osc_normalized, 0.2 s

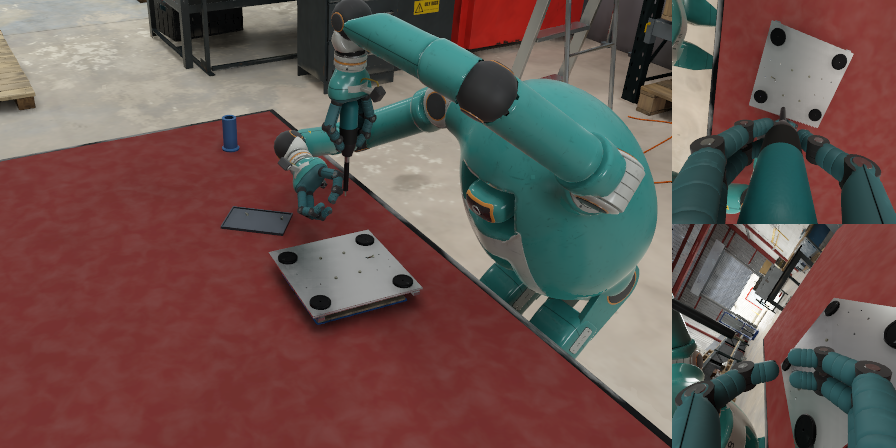R 442 -143 140, 8 99 -15, 61 -16 -77, 8, tips 0 -13 130, 12 12 131, -12 12 131. L 429 -102 303, 0 -1 -100, 98 22 0, 22, tips 0 20 145, 12 -18 146, -12 -20 146. Base. Camera 1090 1040 913, -42 -75 -52, -88 48 2

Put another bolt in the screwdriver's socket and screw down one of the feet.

[0.078, -0.246, -0.032, -0.340, -0.113, 0.035, 0.92, 0.000, 0.015, -0.008, 0.000, -0.012, -0.007, 0.000, -0.013, -0.006, -0.070, -0.035, -0.057, -0.005, -0.001, -0.572, 0.89, 0.000, 0.000, 0.000, 0.000, 0.000, 0.000, 0.000, 0.000, 0.000, 0.000, 0.000, 0.000]
